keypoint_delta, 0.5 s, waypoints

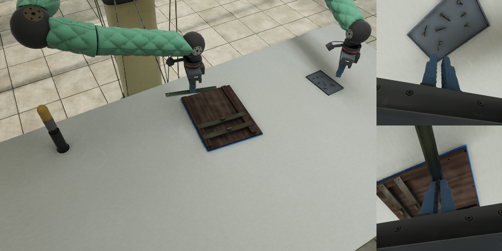R 8 840 918, 0 100 -1, -20 0 98, 7. L 663 888 1063, 0 100 0, 39 0 92, 10. Base. Camera 966, -1 76 65, 100 1 0

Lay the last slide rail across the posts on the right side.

R545515550504501508500501493 L499500500503499504499499496 B500500500
